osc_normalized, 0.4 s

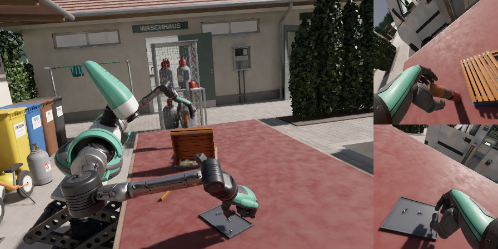R 555 -496 43, -8 30 -95, 97 25 0, 0, tips 18 36 107, 18 58 108, 6 43 74, -10 40 66, -22 39 59. L 537 332 181, -1 0 -100, -100 -8 1, 54, tips 15 -12 124, 20 -81 125, 4 -82 125, -13 -82 121, -27 -83 109. Base. Camera 359 -1144 481, 12 97 -22, 99 -14 -9

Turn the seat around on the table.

[0.000, 0.000, 0.000, 0.000, 0.000, 0.000, 1.00, 0.000, 0.000, 0.000, 0.000, 0.000, 0.000, 0.000, 0.000, 0.000, 0.000, 0.000, 0.000, 0.000, 0.000, 0.000, -0.001, 0.005, 0.334, 0.000, 0.000, 0.000, -0.13, 0.000, 0.000, 0.000, 0.000, 0.000, 0.000, 0.000, 0.000, 0.000, 0.000, 0.000, 0.000, 0.000, 0.000, 0.000, 0.000, 0.000, 0.000]
